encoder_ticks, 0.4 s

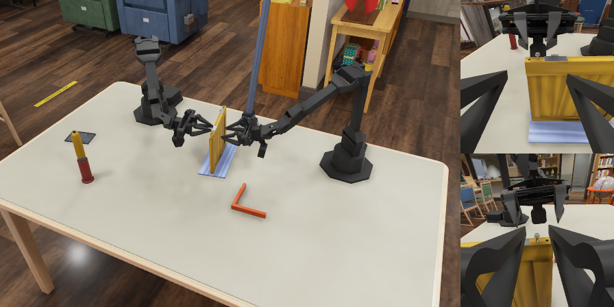R joints 38 18 104 100 64 58, 338 -21 978, -19 98 -10, 98 20 0, 25. L joints 46 2 121 113 33 50, 324 45 966, 20 -94 -28, -98 -19 -7, 64. Camera 1441 582 1843, -71 -33 -62, -43 90 0
2483,2252,3227,3182,2778,2702,25,2576,2071,3421,3330,2420,2616,64

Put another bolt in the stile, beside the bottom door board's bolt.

2476,2240,3232,3170,2782,2715,27,2576,2071,3421,3330,2420,2616,64
